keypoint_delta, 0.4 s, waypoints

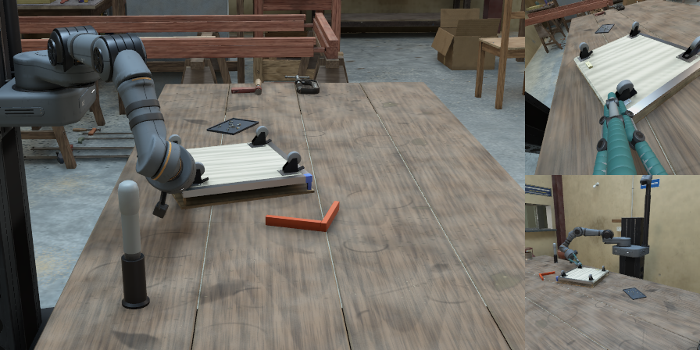R -182 588 1672, 6 44 89, 88 -45 17, 14. Base. Camera 649, 0 33 94, 100 1 0

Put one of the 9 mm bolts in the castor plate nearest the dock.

R498481490503499499495504498 B500500500
